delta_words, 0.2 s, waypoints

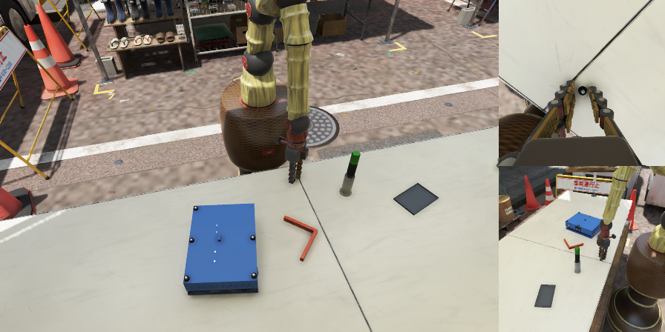R 151 939 884, 0 100 -1, -51 -1 -86, 26. Base. Camera 961, -3 70 71, 100 4 0

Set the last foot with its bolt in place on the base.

R up 1 close 14
